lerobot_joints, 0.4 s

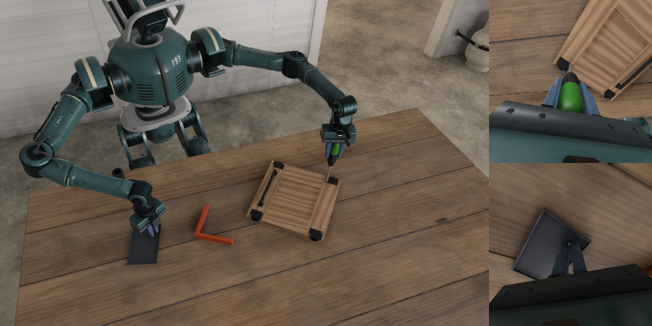R joints 80 46 -103 100 -101 71 -146, 447 -213 775, 0 0 -100, -39 92 0, 9. L joints 84 52 -78 60 -96 93 -23, 557 445 925, 2 -1 -100, -50 -86 0, 32. Torso joints 355. Base. Camera 1191 -274 1847, -59 33 -73, 49 87 0
{"right_j1.pos": 79.9, "right_j2.pos": 45.6, "right_j3.pos": -103.5, "right_j4.pos": 99.5, "right_j5.pos": -101.1, "right_j6.pos": 70.8, "right_j7.pos": -146.3, "right_grip.pos": 8, "left_j1.pos": 84.1, "left_j2.pos": 52.2, "left_j3.pos": -78.3, "left_j4.pos": 59.7, "left_j5.pos": -96.4, "left_j6.pos": 93.1, "left_j7.pos": -23.2, "left_grip.pos": 29, "t1.pos": 354.7, "forward.pos": 0.0, "left.pos": 0.0, "turn_left.pos": 0.0}

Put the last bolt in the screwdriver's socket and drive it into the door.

{"right_j1.pos": 79.8, "right_j2.pos": 45.5, "right_j3.pos": -103.5, "right_j4.pos": 99.3, "right_j5.pos": -101.1, "right_j6.pos": 70.7, "right_j7.pos": -146.3, "right_grip.pos": 0, "left_j1.pos": 83.5, "left_j2.pos": 51.8, "left_j3.pos": -78.5, "left_j4.pos": 58.8, "left_j5.pos": -96.4, "left_j6.pos": 92.7, "left_j7.pos": -23.8, "left_grip.pos": 0, "t1.pos": 354.2, "forward.pos": 0.0, "left.pos": 0.1, "turn_left.pos": 0.0}
